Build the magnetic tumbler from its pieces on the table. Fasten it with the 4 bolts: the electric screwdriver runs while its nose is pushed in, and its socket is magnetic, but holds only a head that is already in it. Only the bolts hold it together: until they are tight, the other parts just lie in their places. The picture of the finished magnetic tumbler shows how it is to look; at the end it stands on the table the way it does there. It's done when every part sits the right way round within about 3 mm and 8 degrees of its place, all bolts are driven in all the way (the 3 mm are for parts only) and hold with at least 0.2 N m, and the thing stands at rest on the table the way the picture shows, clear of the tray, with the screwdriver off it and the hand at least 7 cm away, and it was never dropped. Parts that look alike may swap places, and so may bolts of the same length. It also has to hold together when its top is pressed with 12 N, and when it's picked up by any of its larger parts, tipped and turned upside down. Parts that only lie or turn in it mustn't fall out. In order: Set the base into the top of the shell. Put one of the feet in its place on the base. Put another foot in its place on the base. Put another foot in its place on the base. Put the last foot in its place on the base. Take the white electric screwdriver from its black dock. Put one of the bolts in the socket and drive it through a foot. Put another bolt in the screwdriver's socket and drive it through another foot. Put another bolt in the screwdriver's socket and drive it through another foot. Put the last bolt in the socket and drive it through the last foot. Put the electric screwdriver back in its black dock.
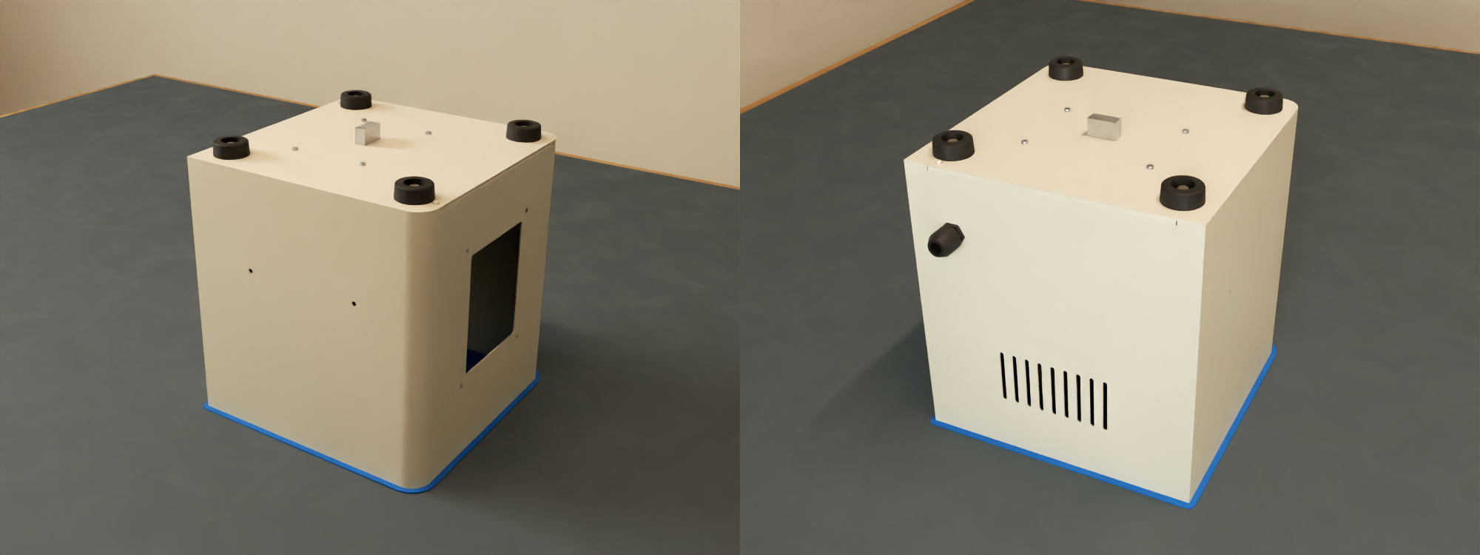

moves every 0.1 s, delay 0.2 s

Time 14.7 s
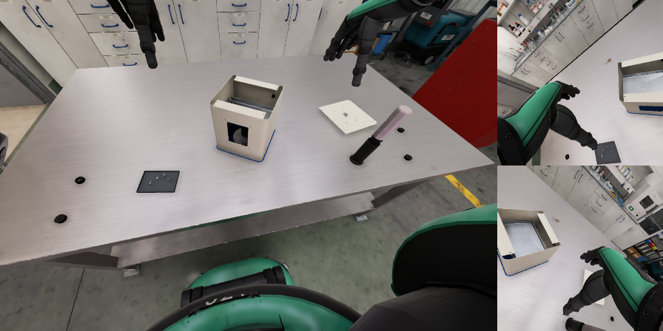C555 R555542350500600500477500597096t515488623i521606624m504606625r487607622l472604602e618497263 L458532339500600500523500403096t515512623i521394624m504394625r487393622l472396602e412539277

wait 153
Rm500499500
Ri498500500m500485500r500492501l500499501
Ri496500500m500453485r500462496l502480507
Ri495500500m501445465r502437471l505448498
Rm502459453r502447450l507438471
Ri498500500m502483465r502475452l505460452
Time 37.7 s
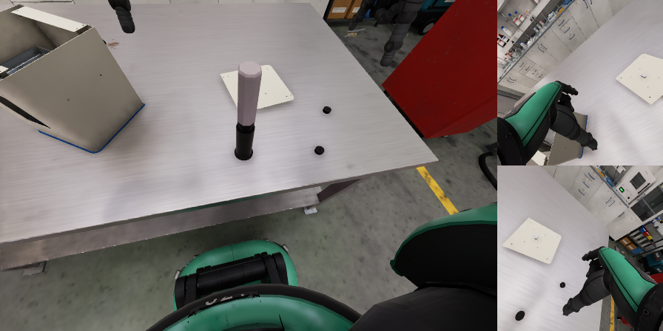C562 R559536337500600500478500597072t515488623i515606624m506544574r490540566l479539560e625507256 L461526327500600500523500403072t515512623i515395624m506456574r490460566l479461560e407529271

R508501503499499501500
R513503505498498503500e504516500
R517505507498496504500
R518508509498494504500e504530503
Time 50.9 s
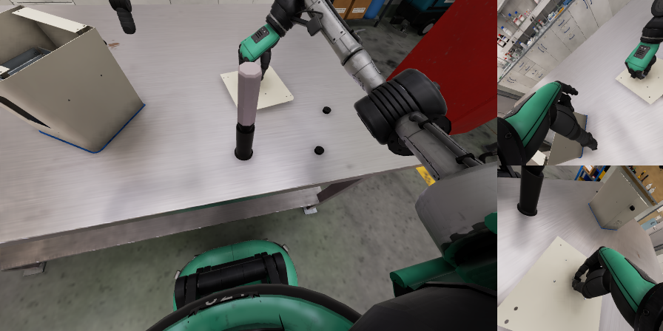C562 R509581364500600500408500460000t515534625i516555626m506543574r490540566l478539559e567547305 L461526328500600500523500403072t515512623i515395624m506456574r490460566l479461560e407529271

Rt505537480i508465478r500500497
Rt505539477i508463475m500500497l501500497
Rm500500497r500500497
Rt505538478m500500497r500500497l501500498
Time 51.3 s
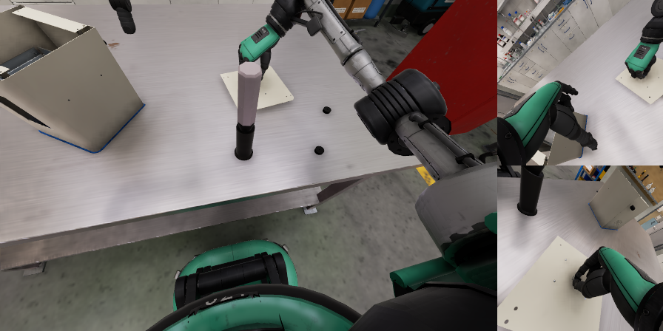C562 R509581364500600500408500460000t515537623i516553625m506544571r490540563l479539557e567547305 L461526328500600500523500403072t515512623i515395624m506456574r490460566l479461560e407529271

Rm500500497l501500498
Rm500500497r500500497l500500498
Rm500500497l500500498
R500499500500501500500m500500497r500501497l500500498
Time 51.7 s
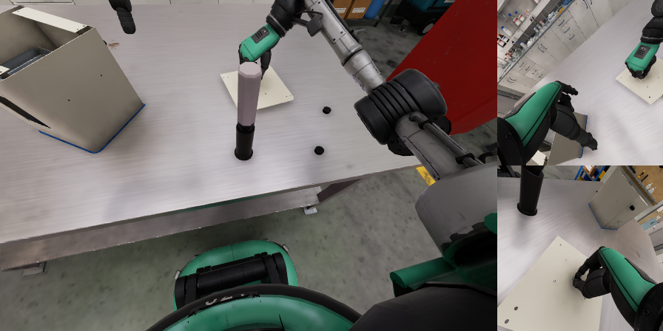C562 R509581364500600500408500460000t515537623i517553625m506544568r490540560l479540555e567547305 L461526328500600500523500403072t515512623i515395624m506456574r490460566l479461560e407529271

R500498500500502500500m500500497l500501498
R500497499501503500500
R500495499501504499500m500501498r500501499l500501499
R500493499500507500500l500501499
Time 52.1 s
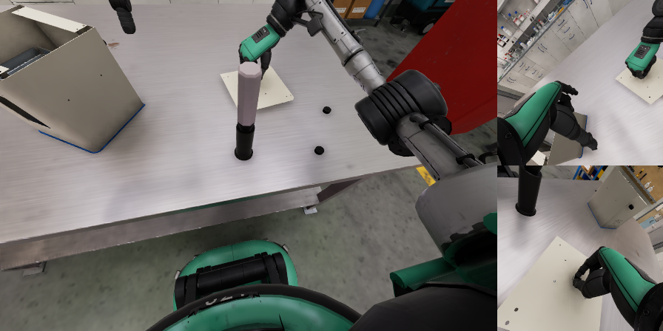C562 R509581364500600500407500463000t515537623i517553625m507544564r490541557l478540552e568547305 L461526327500600500523500403072t515512623i515395624m506456574r490460566l479461560e407529270

R500491500500509500500t506538479r500501499
R500489500500510500500r499501499l500501499
R499489499500512500500i508463475r499501499
R500491499501514500500t510537479r500501499
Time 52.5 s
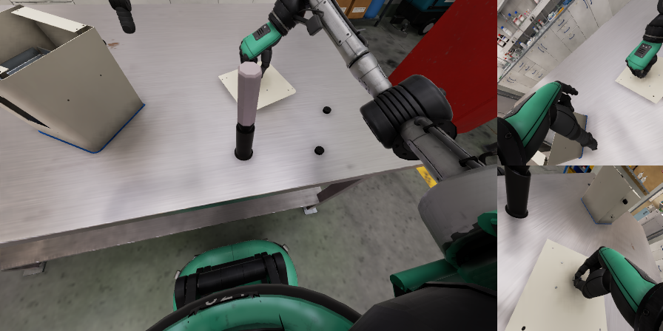C562 R509579364500600500403500474000t512538623i517553625m507545563r490542556l478541551e571548304 L461526327500600500522500403072t515512623i515395624m506456574r490460566l479461560e407529271

R500491499501515500500
R499490499500515500500t512537479r500501500
R499491499500516500500t513537479
R500492500500516500500
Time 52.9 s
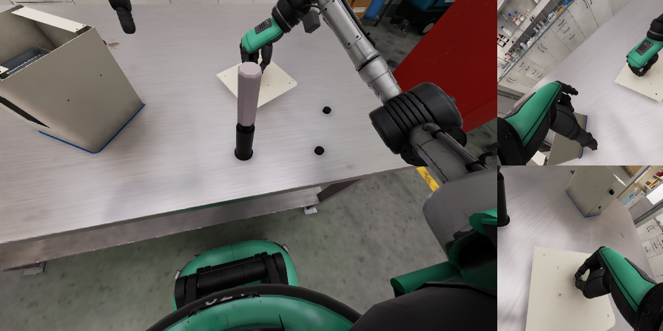C562 R508575364501600500400501499000t510539623i517553625m507545563r490543556l478542551e577550302 L461526328500600500522500403072t515512623i515395624m506456574r490460566l479461560e407529271

R500491500500516501500
R500491499500516500500t513537479
R500491499501515500500t514537479
R500491500501515500500e510498497
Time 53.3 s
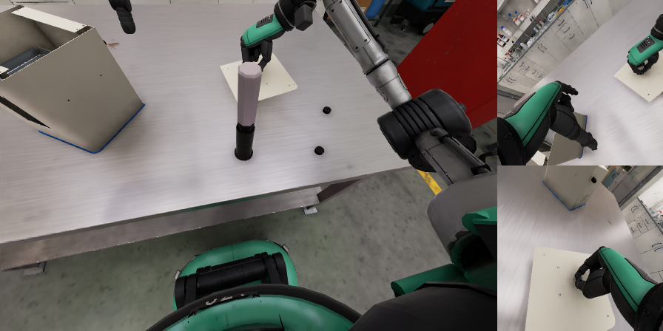C562 R508573364500600499402501520000t510539623i517553625m507545563r490543556l478542551e581551300 L461526328500600500522500403072t515512623i515395624m506456574r490460566l479461560e407529271

R500491500500516500500
R500492499500516500500t514537479
R500492499500515500500
R500492499500514500500i508464476
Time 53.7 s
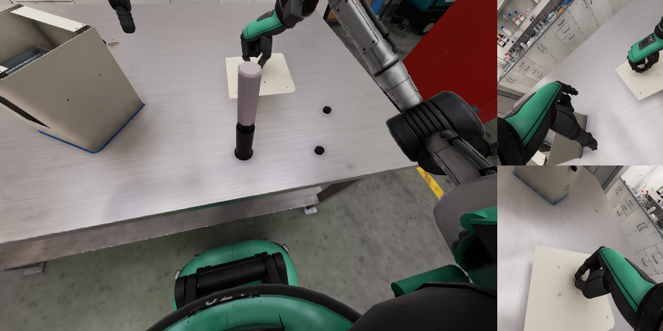C562 R509570364500600500411500545000t511538623i517553625m507545563r490543556l478542551e585551299 L461526327500600500523500403072t515512623i515395624m506456574r490460566l479461560e407529271

R501492499500514500500t515537478
R500493499500512500500
R500493499500510500500
R500494500501507499500
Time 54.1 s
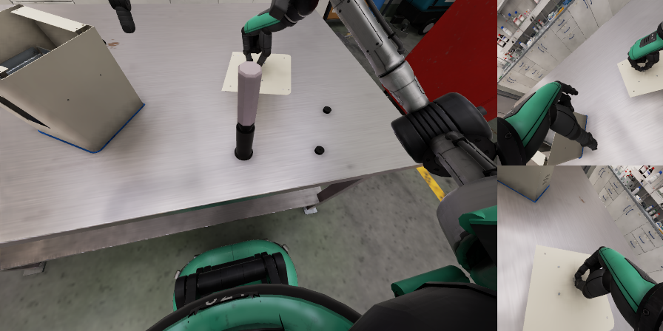C562 R509568364500600499420500560000t512538623i517553625m507545563r490543556l478542551e586550298 L461526327500600500522500403072t515512623i515395624m506456574r490460566l479461560e407529271

R500494500501506499500t514538478
R500496499500504500500t513538478
R500497499500502500500
R500497499500501500500
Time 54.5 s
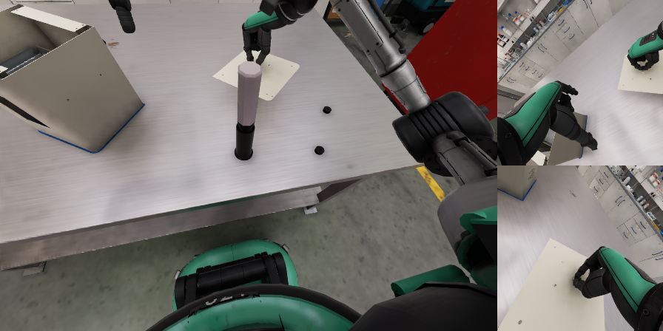C562 R509567364500600500426500568000t518537624i517553625m507545563r490543556l478542551e586550298 L461526327500600500522500403072t515512623i515395624m506456574r490460566l479461560e407529271

R500497499t507538478
Rt503537478
Rt499536479
Rt492530483i509464475
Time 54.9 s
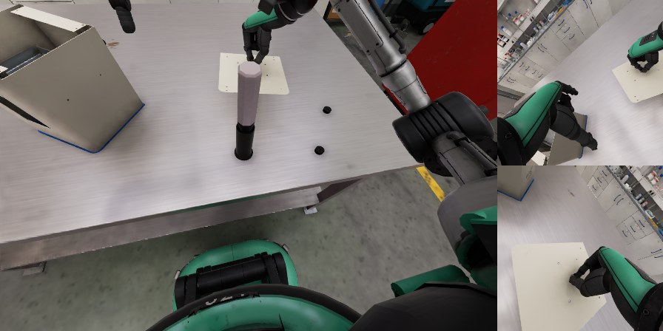C562 R509567364500600500427500568000t532546620i517550624m507545563r490543556l478542551e586550298 L461526327500600500523500403072t515512623i515395624m506456574r490460566l479461560e407529271

Ri506473480
Rt490511494i504484489 L500499499
R500496499 L500494499
R500499500 L500500500
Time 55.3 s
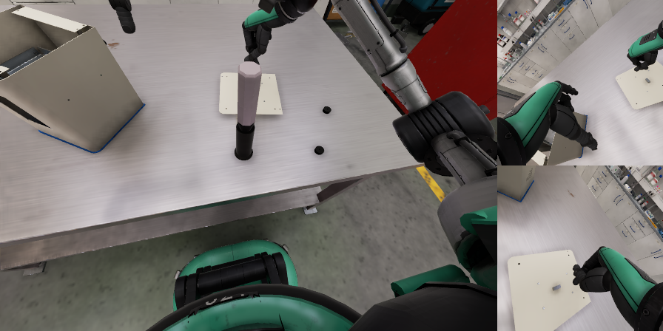C562 R509566364500600500427500568000t531561612i520536617m507545563r490543556l478542551e586550298 L461526327500600500523500403072t515512623i515395624m506456574r490460566l479461560e407529271

R500501500t489511494i504481486
hold
Rt489510495
Ri505480485
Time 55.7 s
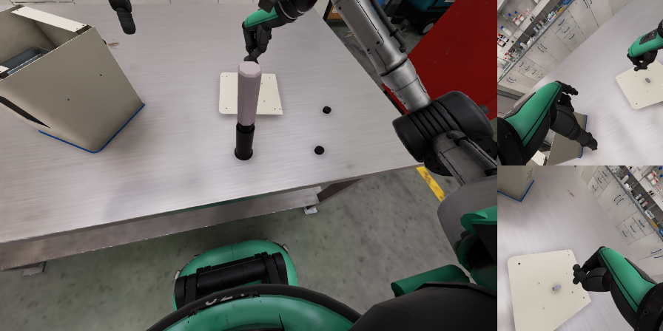C562 R509566364500600500427500568000t532562612i519538618m507545563r490543556l478542551e586550299 L461526327500600500523500403072t515512623i515395624m506456574r490460566l479461560e407529271

hold
B500501500
B500510500
B500525500
B500539499
B500546499
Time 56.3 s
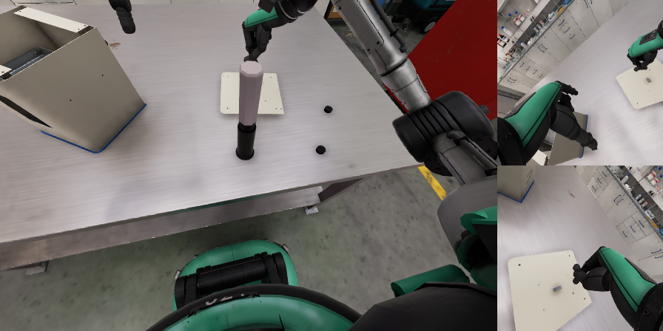C562 R508566364500600500427500568000t532562612i519538618m507545563r490543556l478542551e587550299 L461526327499600500522500403072t515512623i515395624m506456574r490460566l479461560e408529271

B500546500
B501538500
B501523499
hold
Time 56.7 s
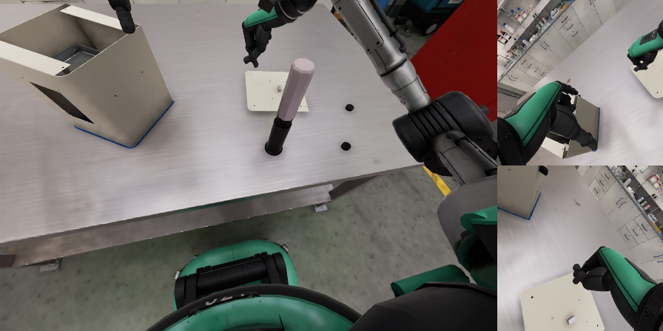C562 R509566364501600500427501568000t532562612i519538618m507545563r490543556l478542551e589550299 L461526327500600500523500403072t515512623i515395624m506456574r490460566l479461560e409529271

B499502500
B500502500
B500503500
B500503501
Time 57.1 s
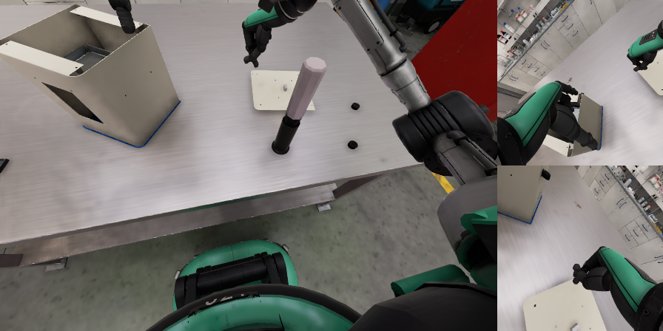C562 R509566364500600500427500568000t532562612i519538618m507545563r490543556l478542551e585550298 L461526327499600500522500403072t515512623i515395624m506456574r490460566l479461560e406529271

B500504500
B500505500
B500506500
B500506500
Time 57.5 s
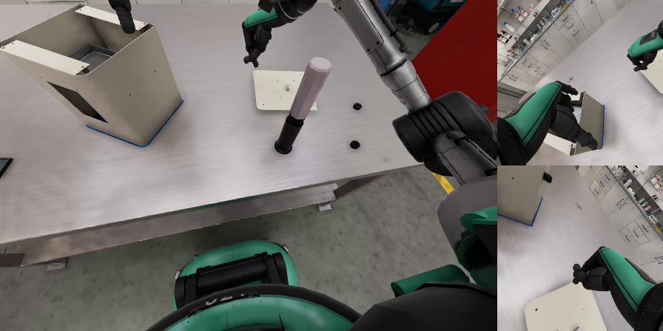C562 R509566364500600500427500568000t532562612i519538618m507545563r490543556l478542551e586550298 L461526327500600500522500403072t515512623i515395624m506456574r490460566l479461560e407529271

B500507500
B500508500
B500508499
B500509500
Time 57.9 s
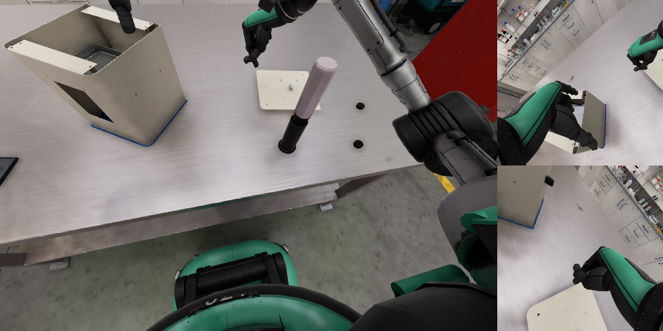C562 R509566364500600500427500568000t532562612i519538618m507545563r490543556l478542551e586550298 L461526327500600500523500403072t515512623i515395624m506456574r490460566l479461560e407529271

B500510500
B500510500
B500510500
B500510500
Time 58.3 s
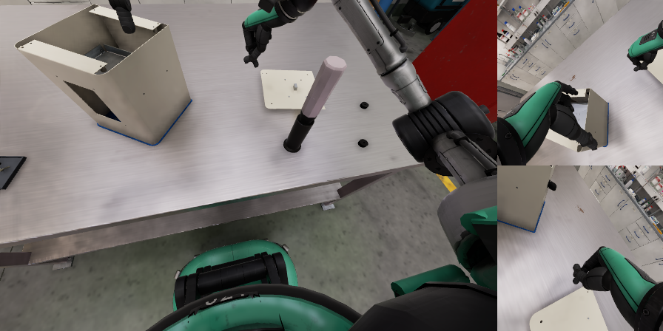C562 R509566364500600500427500568000t532562612i519538618m507545563r490543556l478542551e586550299 L461526327500600500523500403072t515512623i515395624m506456574r490460566l479461560e407529271

B500511500
B500511500
B500511499
B500511500
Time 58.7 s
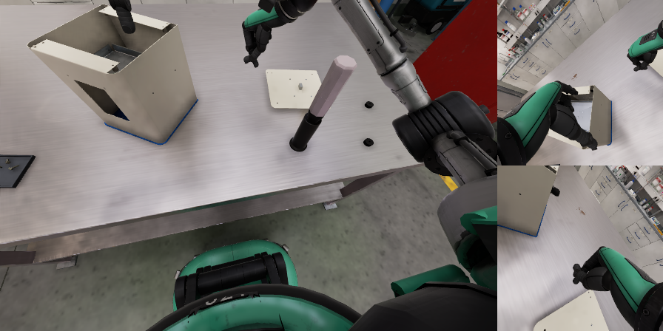C562 R509566364500600500427500568000t532562612i519538618m507545563r490543556l478542551e587550299 L461526327500600500523500403072t515512623i515395624m506456574r490460566l479461560e408529271

B500511500
B500510500
B500510500
B500510500
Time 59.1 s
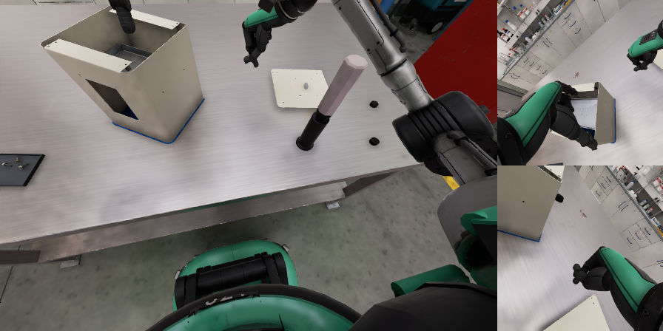C562 R509566364500600500427500568000t532562612i519538618m507545563r490543556l478542551e587550299 L461526327500600500523500403072t515512623i515395624m506456574r490460566l479461560e408529271

B500510499
B500509500
B500509500
B500508500
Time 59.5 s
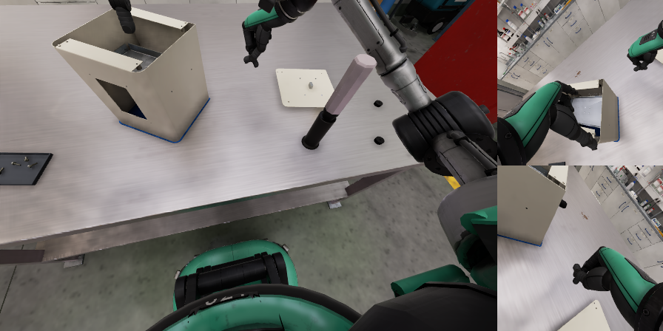C562 R509566364500600500427500568000t532562612i519538618m507545563r490543556l478542551e587550299 L461526327500600500523500403072t515512623i515395624m506456574r490460566l479461560e408529271

B500508500
B501507500
B501506500
B500505500
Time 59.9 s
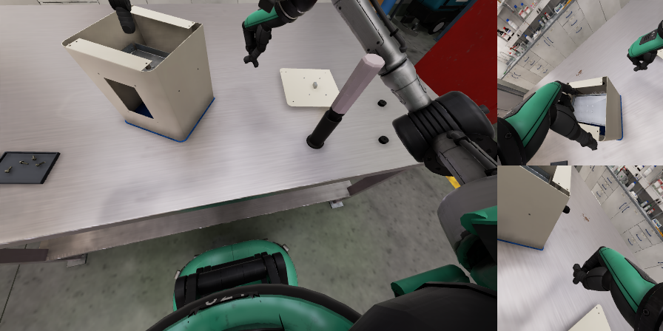C562 R509566364500600500427500568000t532562612i519538618m507545563r490543556l478542551e586550299 L461526327500600500523500403072t515512623i515395624m506456574r490460566l479461560e407529271

B499505500
B500504500
B500503500
hold
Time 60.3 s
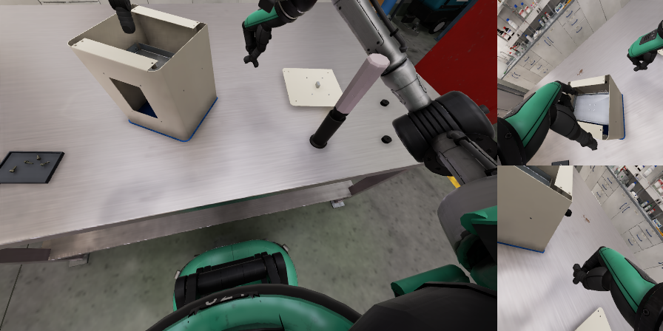C562 R509566364500600500427500568000t532562612i519538618m507545563r490543556l478542551e586550299 L461526327500600500523500403072t515512623i515395624m506456574r490460566l479461560e407529271

B500501500
hold
hold
hold
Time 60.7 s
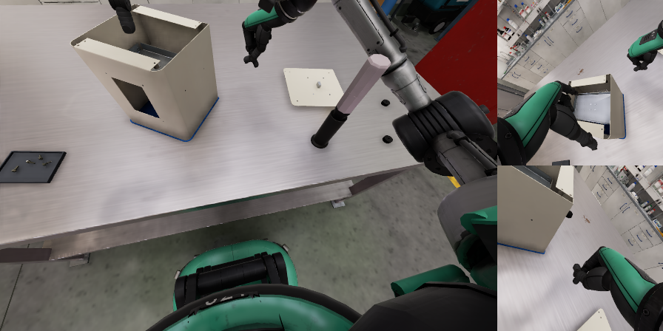C562 R509566364500600500427500568000t532562612i519538618m507545563r490543556l478542551e586550299 L461526327500600500523500403072t515512623i515395624m506456574r490460566l479461560e407529271

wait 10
L499498500500500499500t500495502i500511502
L496494500500500498500t500489502i500517500e496495497
L488491499499500494500t500489501i500516496e487492491
L478489498498500490500t500489499i500512489e476491482
L465491498497500484500t500491495i501511484e466493470
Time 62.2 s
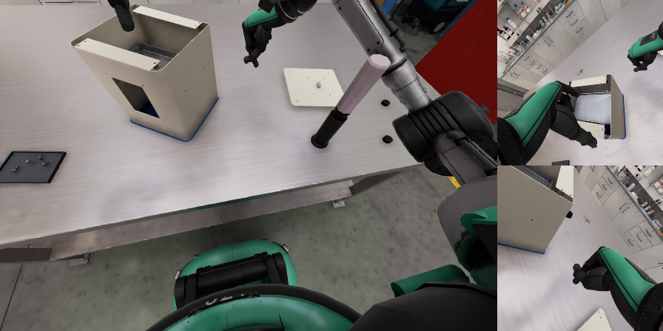C562 R509566364500600500427500568000t532562612i519538618m507545563r490543556l478542551e586550298 L459524327504600499522499403054t515503625i515412624m506456574r490460566l479461560e404527269

L453493498496500479500t500490490i501510488e462501462
L445497497495500475500t500488484i501509494
L442500498494500473500t500490486i500503498
L443501499495500473500t501489492i501503500
